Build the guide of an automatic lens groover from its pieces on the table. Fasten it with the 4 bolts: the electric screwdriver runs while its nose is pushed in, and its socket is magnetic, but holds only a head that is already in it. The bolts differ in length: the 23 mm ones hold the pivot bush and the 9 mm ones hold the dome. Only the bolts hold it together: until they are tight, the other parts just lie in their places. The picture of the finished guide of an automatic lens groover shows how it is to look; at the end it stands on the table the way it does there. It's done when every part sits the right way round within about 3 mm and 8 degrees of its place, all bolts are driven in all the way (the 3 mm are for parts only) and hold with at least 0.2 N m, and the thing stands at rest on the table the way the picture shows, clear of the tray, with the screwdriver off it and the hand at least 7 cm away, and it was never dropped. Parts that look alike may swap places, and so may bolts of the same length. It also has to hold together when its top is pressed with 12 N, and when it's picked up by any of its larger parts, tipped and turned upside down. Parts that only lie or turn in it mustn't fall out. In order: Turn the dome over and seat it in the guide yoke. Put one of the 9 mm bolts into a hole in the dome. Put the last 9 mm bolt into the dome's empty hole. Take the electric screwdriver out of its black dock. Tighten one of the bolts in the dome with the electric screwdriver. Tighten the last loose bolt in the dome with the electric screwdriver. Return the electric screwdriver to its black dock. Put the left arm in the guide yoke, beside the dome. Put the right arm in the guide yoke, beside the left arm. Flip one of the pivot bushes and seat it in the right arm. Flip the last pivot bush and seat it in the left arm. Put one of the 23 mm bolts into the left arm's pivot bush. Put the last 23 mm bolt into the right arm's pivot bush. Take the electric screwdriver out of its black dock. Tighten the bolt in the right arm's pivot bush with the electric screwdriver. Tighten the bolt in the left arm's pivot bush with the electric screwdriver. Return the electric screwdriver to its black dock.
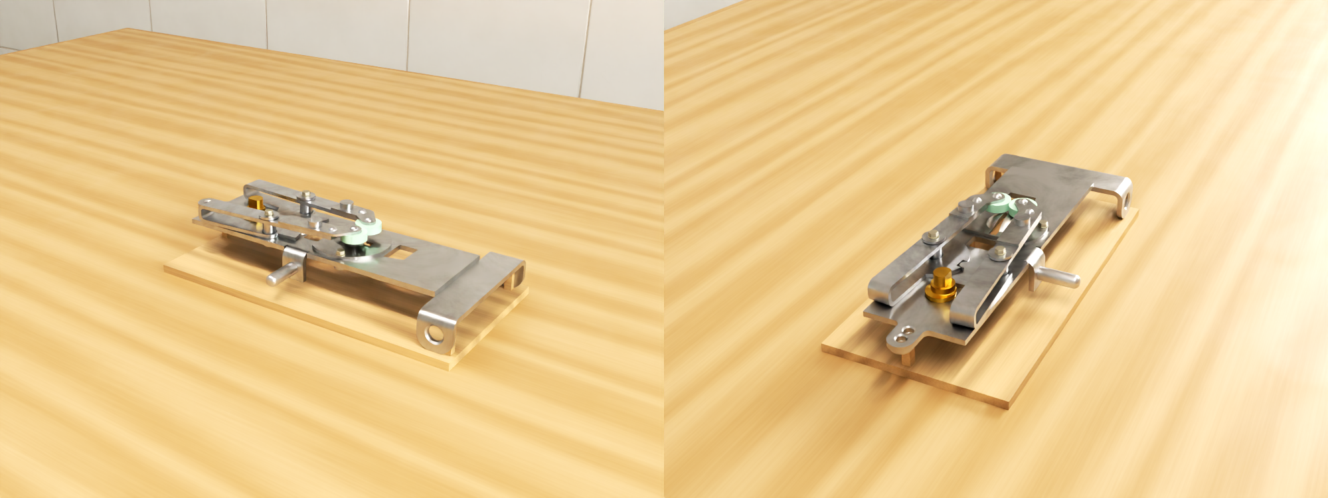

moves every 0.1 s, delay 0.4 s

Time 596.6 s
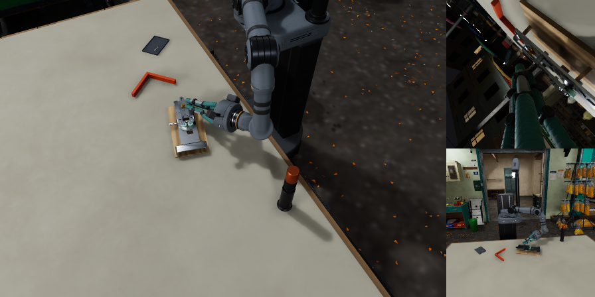C555 R466738470419521555517598489009e524668451

R501502498504499507500
R501502498505499507500
R502502498505499507500
R502501499504500506500
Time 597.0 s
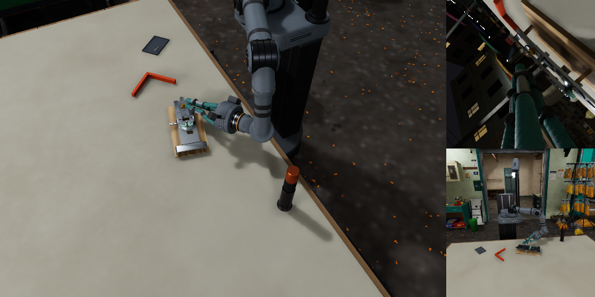C555 R466738470418515556513599492009e525672450

R502500499503500505500
R501500500502500503500
hold
hold
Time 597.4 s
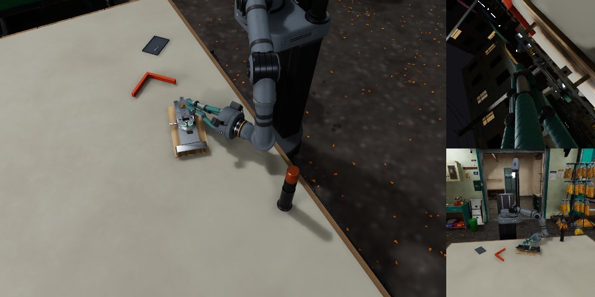C555 R467739469417502556502600499009e527683451

hold
hold
hold
R500501500
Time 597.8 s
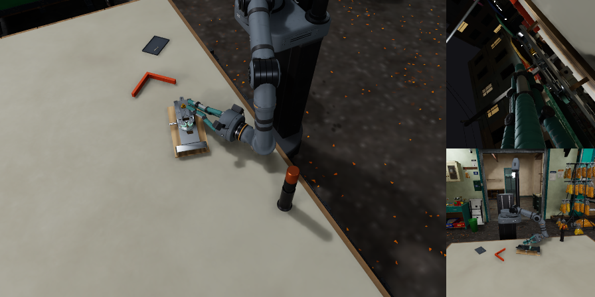C555 R468739469417497556497600502009e527687451

R500503500
R500505500
R500505500
hold
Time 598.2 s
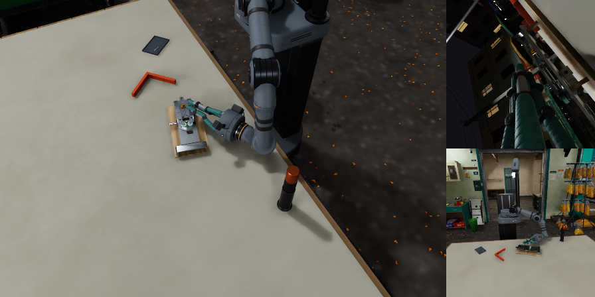C555 R468739469417497556497600502009e528687451

hold
hold
hold
hold
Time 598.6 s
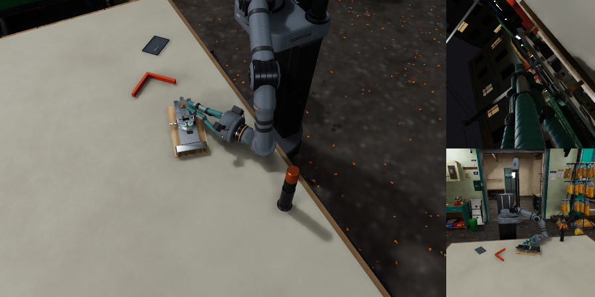C555 R468741469417497556497600502009e528689452

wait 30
R500500499
hold
R499499499
hold
R500500500
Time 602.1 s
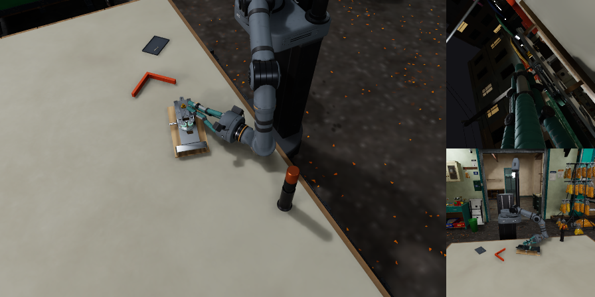C555 R468741469417497556497600502009e528689452

hold
hold
hold
hold
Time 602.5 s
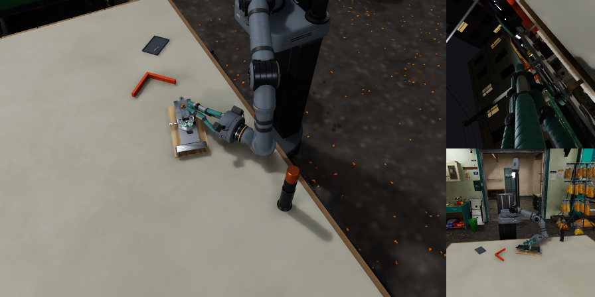C555 R467740469417497556497600502009e527689451

hold
hold
R500500500500500500514
R500500500500500500506
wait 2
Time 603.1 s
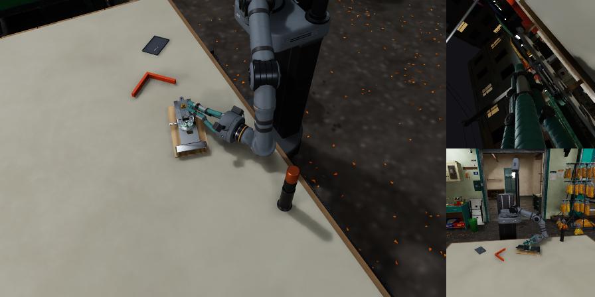C555 R468741469417497556497600502009e528689452

hold
R501499499
R502498498500500500506
R507495495
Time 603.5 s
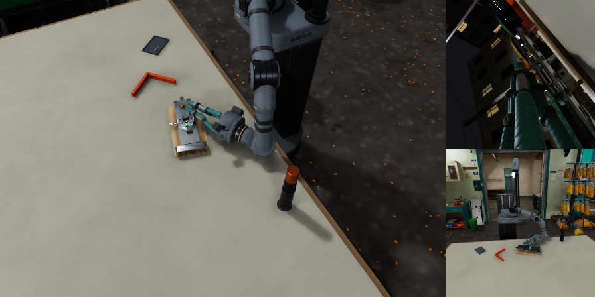C555 R468741469417497556497600502015e528689452

R512491492500500500510
R513491491
R511493493
R507496496
R503498498
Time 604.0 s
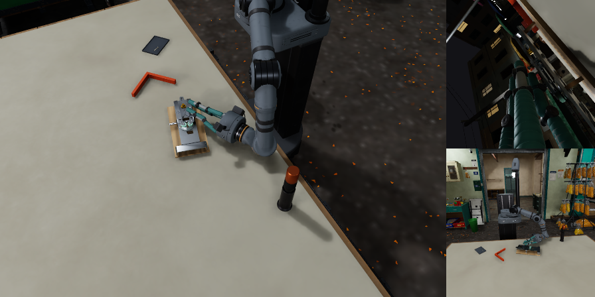C555 R469740468417497556498600502021e529688451

hold
hold
hold
hold
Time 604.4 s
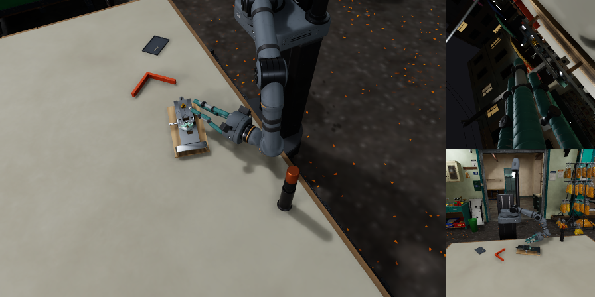C555 R474736465417497556498600502026e532686450

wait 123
R500499500
R500493500
R500487500
R500484500
R499484501
R500489501
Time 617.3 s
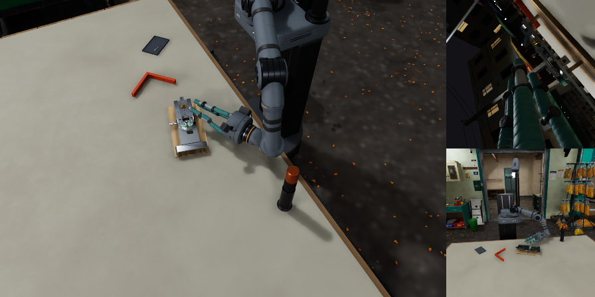C555 R474736465417497556497600502026e533686450

hold
hold
hold
hold
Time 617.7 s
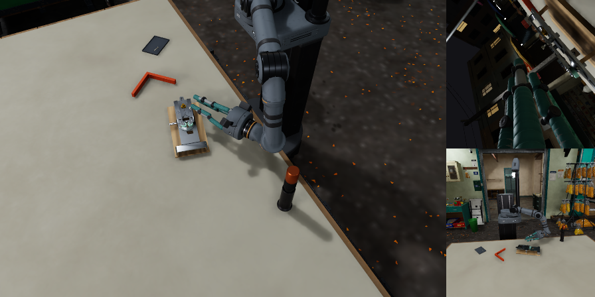C555 R474730465417497556498600502026e532679449

hold
hold
hold
hold
